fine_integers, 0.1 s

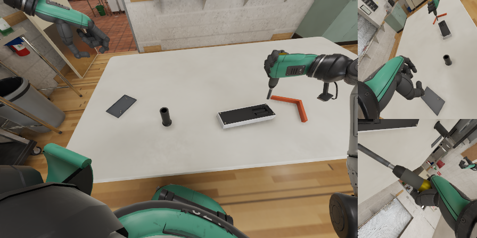R 669 -132 239, 94 34 -8, -34 87 -37, 0, tips 35 63 103, 20 36 70, 6 36 69, -9 32 63, -22 32 59. L 409 407 315, 0 -2 -100, -77 64 -1, 16, tips 17 -25 106, 17 -68 108, 6 -43 74, -10 -41 66, -21 -40 59. Base. Head 20 46. Camera 143 27 492, 53 24 -82, 34 -94 -5
66880,-13241,23928,-5816,15411,-240,0,3526,6302,10314,1966,3598,7027,553,3555,6891,-911,3239,6287,-2231,3241,5855,40876,40724,31512,13273,-28322,281,1553,1699,-2521,10614,1703,-6822,10800,632,-4325,7429,-983,-4064,6592,-2091,-3956,5940,0,0,0,3475,8030

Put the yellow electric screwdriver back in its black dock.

64497,-9806,25150,-6135,15553,797,0,3388,6601,10155,2156,4407,5545,591,4555,5688,-1032,4341,5397,-2233,3941,4875,40572,40994,31515,13315,-28405,27,1555,1694,-2504,10614,1672,-6821,10790,630,-4327,7440,-987,-4063,6596,-2064,-3958,5950,1,5,1,3472,8031
